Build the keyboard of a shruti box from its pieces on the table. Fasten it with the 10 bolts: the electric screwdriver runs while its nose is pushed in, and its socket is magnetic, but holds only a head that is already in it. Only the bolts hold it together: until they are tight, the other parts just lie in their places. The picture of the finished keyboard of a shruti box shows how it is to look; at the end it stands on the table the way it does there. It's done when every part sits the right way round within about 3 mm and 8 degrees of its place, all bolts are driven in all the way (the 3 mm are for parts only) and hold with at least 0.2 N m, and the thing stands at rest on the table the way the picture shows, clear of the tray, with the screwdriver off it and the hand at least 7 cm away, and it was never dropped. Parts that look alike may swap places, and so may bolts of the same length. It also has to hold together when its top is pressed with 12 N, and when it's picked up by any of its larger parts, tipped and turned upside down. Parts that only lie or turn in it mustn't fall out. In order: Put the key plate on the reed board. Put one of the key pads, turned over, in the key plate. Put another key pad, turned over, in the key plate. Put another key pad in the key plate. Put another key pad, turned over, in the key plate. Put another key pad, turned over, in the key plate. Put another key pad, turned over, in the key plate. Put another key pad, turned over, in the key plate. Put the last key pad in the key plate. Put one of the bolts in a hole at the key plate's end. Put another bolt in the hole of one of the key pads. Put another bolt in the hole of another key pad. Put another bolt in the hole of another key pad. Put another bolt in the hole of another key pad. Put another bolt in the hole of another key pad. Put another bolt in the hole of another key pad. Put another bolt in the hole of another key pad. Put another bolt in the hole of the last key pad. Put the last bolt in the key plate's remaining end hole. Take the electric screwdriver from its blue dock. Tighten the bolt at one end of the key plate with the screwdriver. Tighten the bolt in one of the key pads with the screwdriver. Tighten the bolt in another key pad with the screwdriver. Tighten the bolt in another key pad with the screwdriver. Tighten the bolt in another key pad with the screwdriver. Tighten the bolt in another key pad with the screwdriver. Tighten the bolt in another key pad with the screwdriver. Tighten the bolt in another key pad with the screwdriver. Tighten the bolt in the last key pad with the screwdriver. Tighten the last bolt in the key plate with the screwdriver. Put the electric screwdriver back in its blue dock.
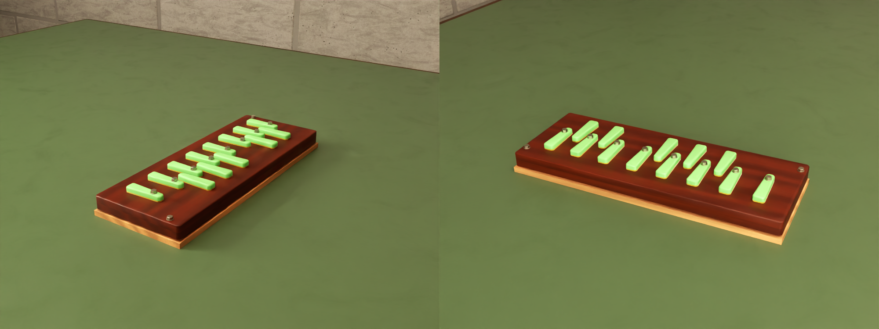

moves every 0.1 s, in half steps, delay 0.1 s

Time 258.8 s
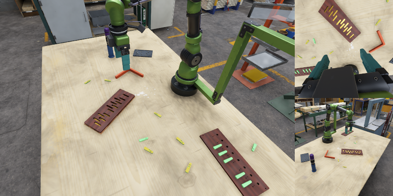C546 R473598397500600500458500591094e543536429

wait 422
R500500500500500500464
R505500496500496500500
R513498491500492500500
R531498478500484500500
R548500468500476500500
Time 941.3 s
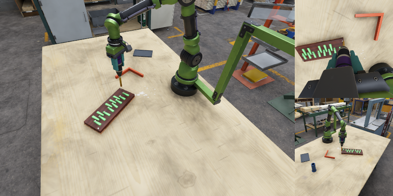C546 R462623423499600501551500586038e535538426

hold
hold
hold
hold
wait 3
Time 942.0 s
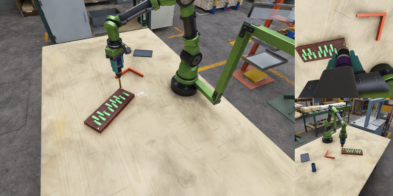C546 R461625422499600501551500586038e534539425

R501498502
R501500502
R501502502
R500504500
R500504500
hold
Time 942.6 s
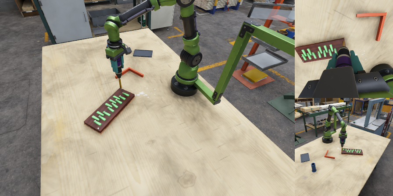C546 R461626423499600501551500586038e534539425

hold
hold
hold
hold
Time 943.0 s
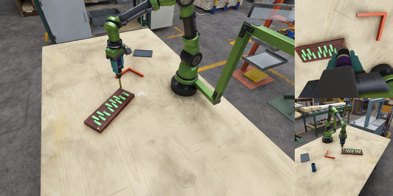C546 R461626423499600500551500586038e534539425

R500500500
R500502500
R500504500
hold
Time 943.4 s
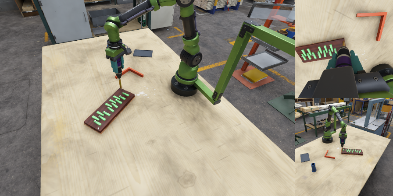C546 R461626423499600500551500586038e534539425

hold
R500504500
hold
hold
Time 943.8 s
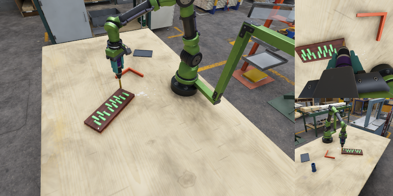C546 R461626423499600501551500586038e534539425

R500506500
hold
R500504500
R500504500500500500500
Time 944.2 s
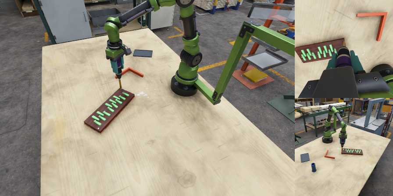C546 R461626423499600501551500586038e534539425

hold
hold
hold
hold
